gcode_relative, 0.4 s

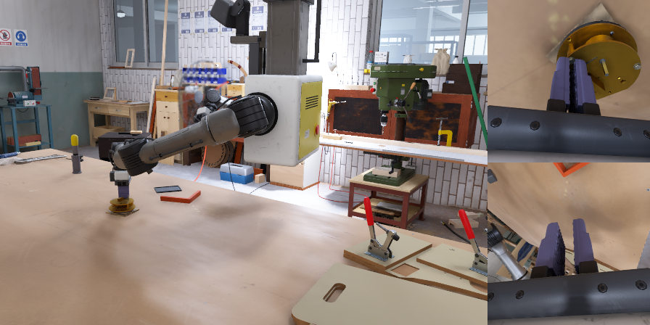R 489 -324 265, -7 60 -80, -34 -77 -54, 14. L 627 78 60, 1 0 -100, -54 84 0, 5. Base. Camera -440 1363 557, 39 -90 -22, -92 -40 1

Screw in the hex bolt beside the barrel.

T2 G91 G1 X1.9 Y-10.5 Z-0.1 A-0.2 B0.2 C-39.9 S5.8
